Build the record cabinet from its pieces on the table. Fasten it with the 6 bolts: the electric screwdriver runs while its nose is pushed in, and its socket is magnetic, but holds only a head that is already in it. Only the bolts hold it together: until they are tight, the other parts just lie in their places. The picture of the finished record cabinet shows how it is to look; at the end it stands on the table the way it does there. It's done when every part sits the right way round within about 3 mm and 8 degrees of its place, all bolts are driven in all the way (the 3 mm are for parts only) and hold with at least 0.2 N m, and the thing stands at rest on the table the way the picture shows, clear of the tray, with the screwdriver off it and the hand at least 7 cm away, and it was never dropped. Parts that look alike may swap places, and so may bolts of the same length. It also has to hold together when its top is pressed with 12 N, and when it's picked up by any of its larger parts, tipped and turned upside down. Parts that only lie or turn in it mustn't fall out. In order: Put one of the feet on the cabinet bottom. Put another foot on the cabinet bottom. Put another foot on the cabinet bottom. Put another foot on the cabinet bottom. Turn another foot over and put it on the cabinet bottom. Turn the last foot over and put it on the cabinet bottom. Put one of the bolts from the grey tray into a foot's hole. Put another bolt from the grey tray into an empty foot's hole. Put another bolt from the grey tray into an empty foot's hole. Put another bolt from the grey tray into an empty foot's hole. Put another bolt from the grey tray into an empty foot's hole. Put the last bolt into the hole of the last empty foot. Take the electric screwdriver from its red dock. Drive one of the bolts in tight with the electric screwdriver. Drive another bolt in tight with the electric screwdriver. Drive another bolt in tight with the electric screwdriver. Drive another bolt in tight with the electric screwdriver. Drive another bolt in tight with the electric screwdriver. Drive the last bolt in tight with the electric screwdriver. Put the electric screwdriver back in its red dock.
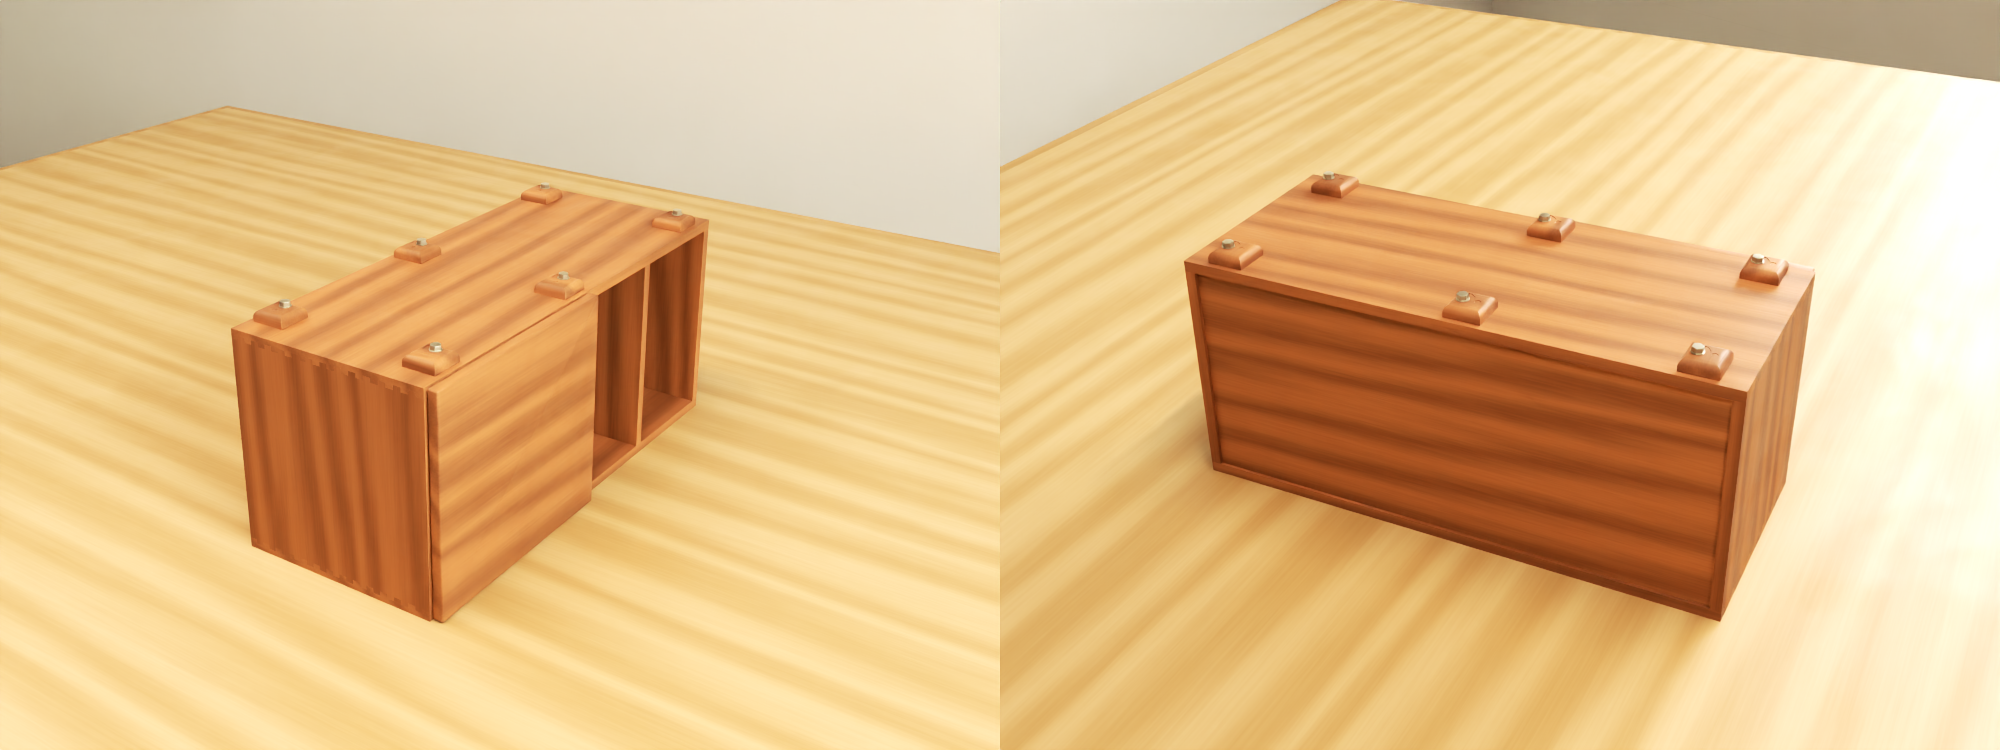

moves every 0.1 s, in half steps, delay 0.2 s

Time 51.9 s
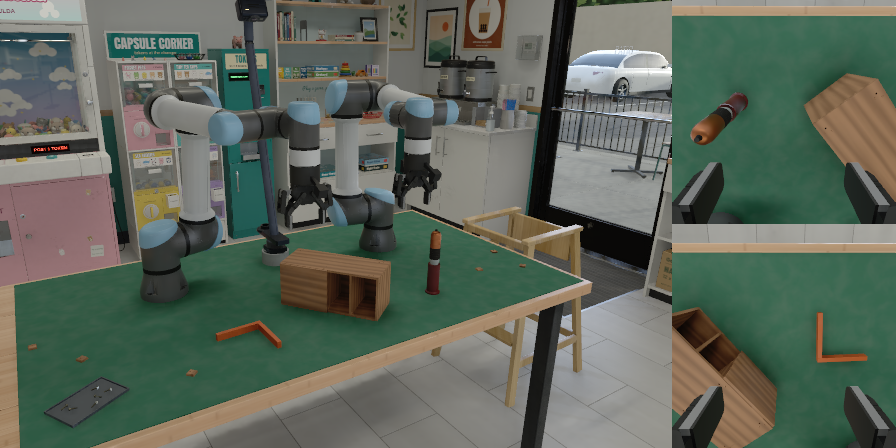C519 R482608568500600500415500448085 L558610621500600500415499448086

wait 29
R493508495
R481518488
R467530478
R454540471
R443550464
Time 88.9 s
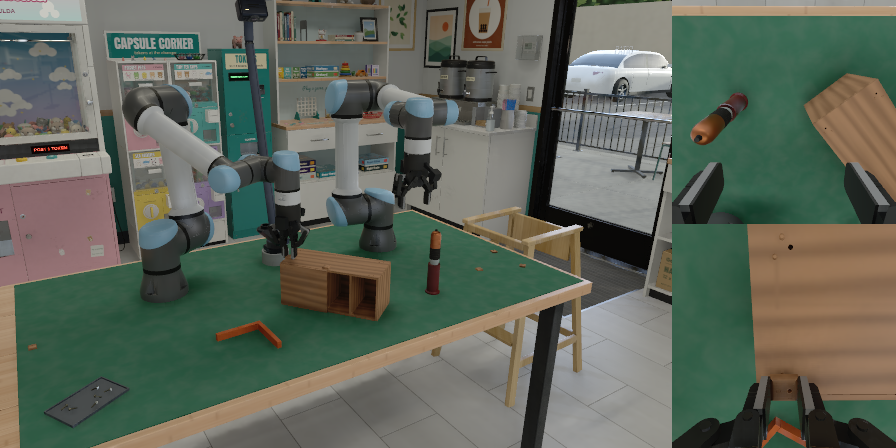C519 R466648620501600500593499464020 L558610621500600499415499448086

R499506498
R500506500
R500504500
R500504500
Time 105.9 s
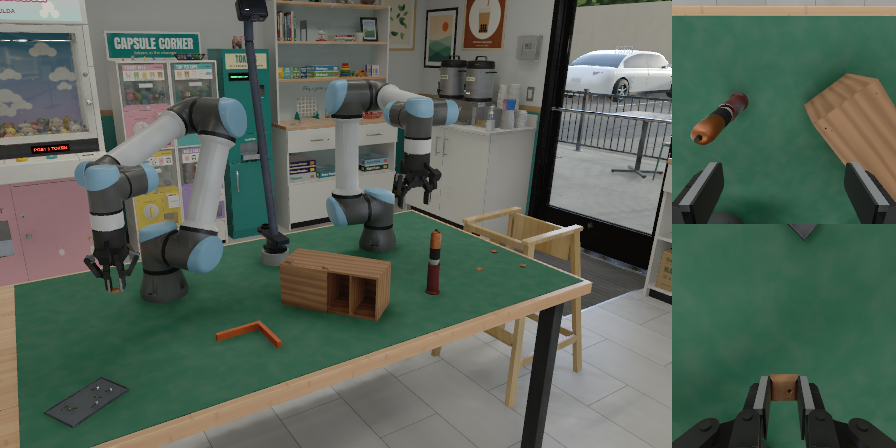C519 R363645554499600499404499474020 L558610621500600500415499448086

R573496523500462500500
R573498523501462497500
R572498526501464497500
R572498530501464497500
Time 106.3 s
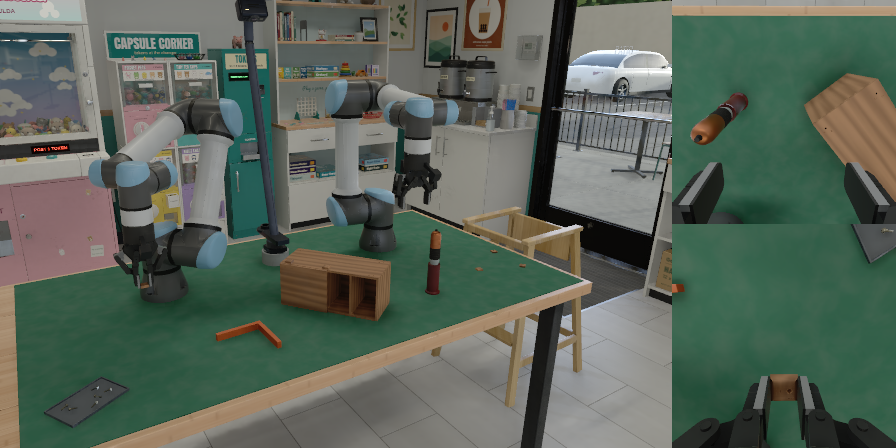C519 R380643559498600499415498448020 L558610621500600500415499448086

R572498533499462498500
R570500534500462500500
R568500535502464499500
R568500535501464497500
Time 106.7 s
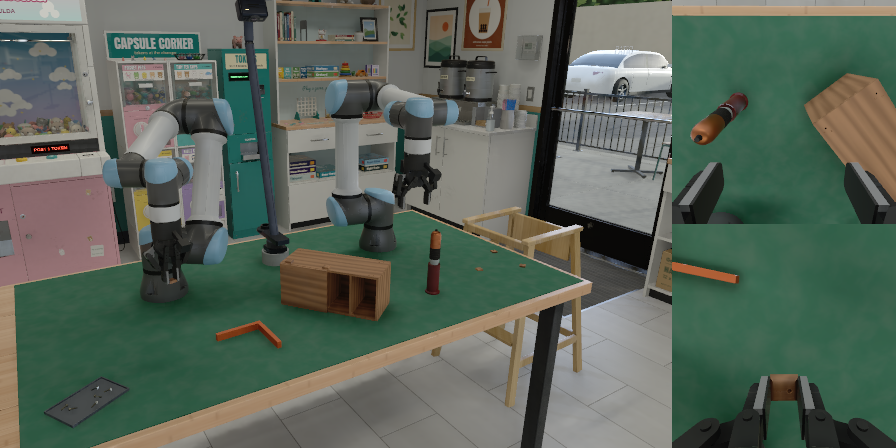C519 R395643565499600499432499426020 L558610621500600500415499448086

R570500538501462497500
R567500540502464499500
R566500543502464499500
R564502544501464497500
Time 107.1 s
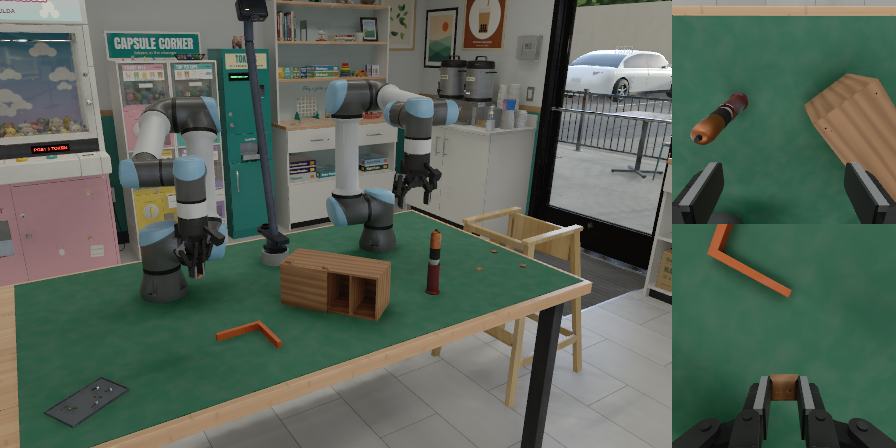C519 R410643573499600499455499410020 L558610621500600500415499448086

R562502545501462497500
R561500546499462498500
R562498548500462500500
R561498551502464499500
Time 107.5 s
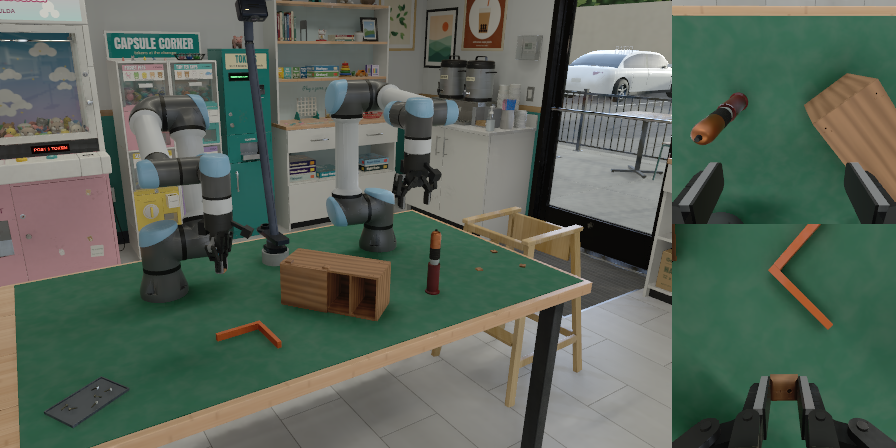C519 R424643583499600499482499402020 L558610621500600500415499448086

R559496552501464497500
R557498553501464497500
R556496553502464499500
R554494554502462499500
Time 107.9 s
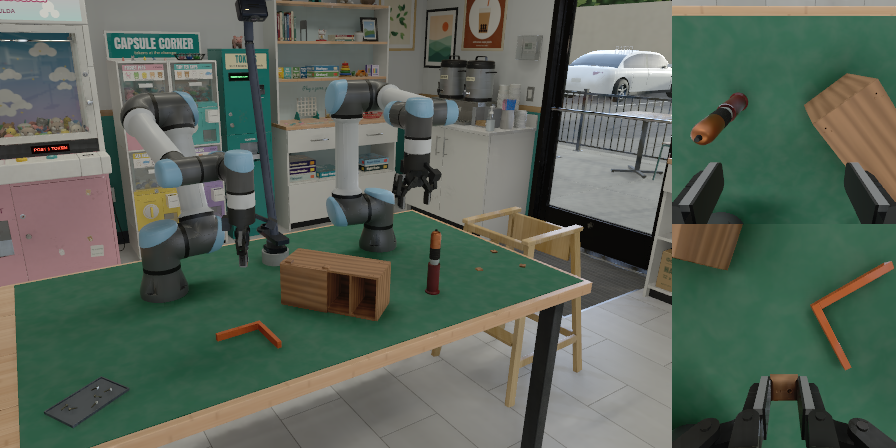C519 R438642594499600499510499401020 L558610621500600500415499448086

R553494557501462497500
R553494557502464499500
R550492559502464499500
R549488562502464499500
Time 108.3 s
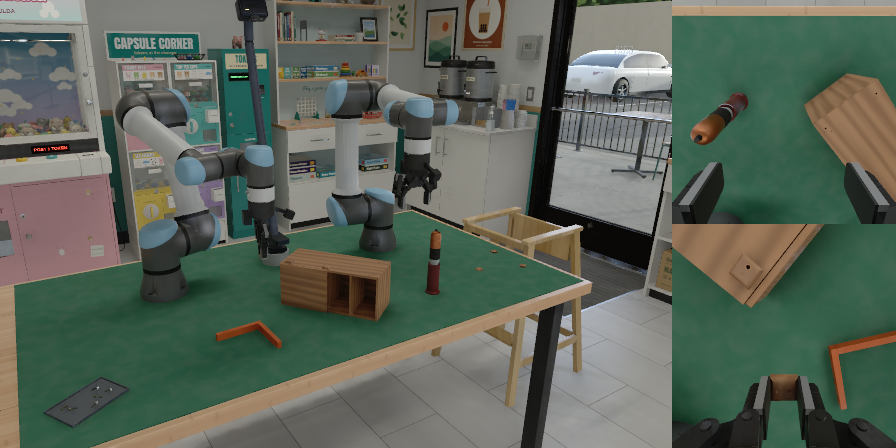C519 R450641606500600499538499407020 L558610621500600500415499448086

R547488563502464499500
R545490564502462499500
R543492563502462499500
R541492564502464499500
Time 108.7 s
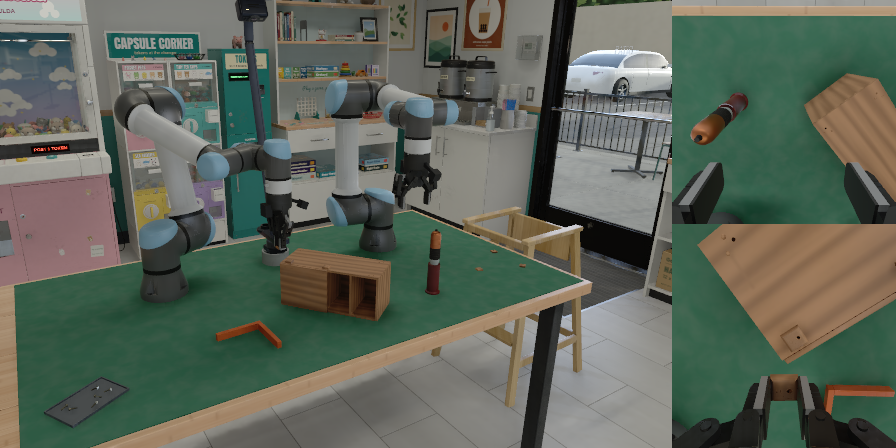C519 R460639619500600499561499421020 L558610621500600500415500448086

R540494567502464499500
R537500564502464499500
R533510557502466499500
R527522547502472499500
